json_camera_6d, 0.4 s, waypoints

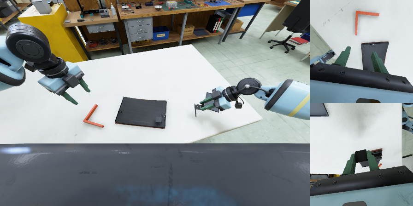R 266 15 571, -57 39 72, -14 82 -55, 31. L -308 -31 429, 0 56 83, 40 -76 51, 60. Base. Head 0 56. Camera 1363, 0 -56 -83
{"right": {"position": [0.266, 0.015, 0.571], "rotation": [0.812, 0.416, 0.410, -0.141, 0.820, -0.555], "gripper": 0.031}, "left": {"position": [-0.308, -0.031, 0.429], "rotation": [-0.918, -0.326, 0.225, 0.396, -0.762, 0.513], "gripper": 0.060}, "base": [0.000, 0.000, 0.000], "head": [-0.001, 0.978]}

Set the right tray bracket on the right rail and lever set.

{"right": {"position": [0.266, 0.014, 0.571], "rotation": [0.812, 0.416, 0.410, -0.141, 0.820, -0.554], "gripper": 0.021}, "left": {"position": [-0.308, -0.032, 0.429], "rotation": [-0.918, -0.326, 0.225, 0.396, -0.762, 0.513], "gripper": 0.060}, "base": [-0.002, 0.005, 0.000], "head": [-0.001, 0.978]}
